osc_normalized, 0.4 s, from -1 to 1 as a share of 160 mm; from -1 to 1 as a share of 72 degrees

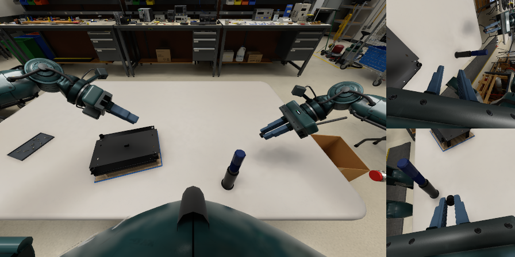R 428 -249 950, 0 72 -69, 100 0 0, 16. L 427 185 1014, 0 -76 -65, -56 -54 63, 28. Base. Head 0 45. Camera 110 0 1291, 71 0 -71, 0 -100 0

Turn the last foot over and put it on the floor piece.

[-0.067, 0.496, 0.278, 0.286, 0.001, 0.001, 1.00, -0.065, -0.320, 0.110, -0.260, -0.326, -0.179, 0.48, 0.000, 0.000, 0.000, 0.000, 0.000]
